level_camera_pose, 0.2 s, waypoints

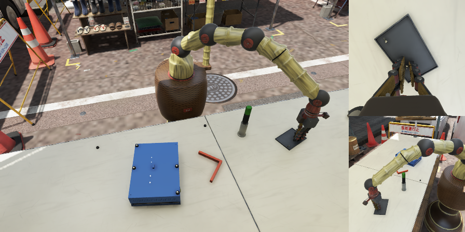R 649 939 762, 0 100 -1, -2 1 100, 11. Base. Camera 961, -3 70 71, 100 4 0
R662735440500600499498501600011 B500500500

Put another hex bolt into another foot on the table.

R662735441500600500499500600006
